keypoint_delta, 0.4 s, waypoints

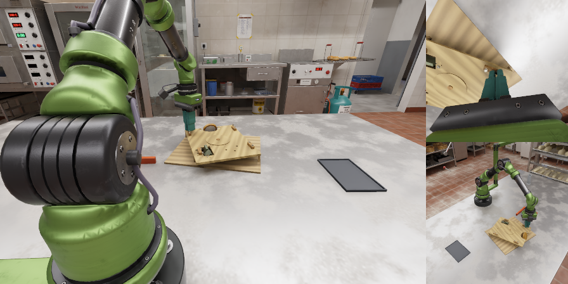R -88 256 676, 1 100 0, -73 0 69, 5. Camera 314, -1 43 90, 100 1 0

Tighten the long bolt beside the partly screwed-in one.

R502500497487500489512500513
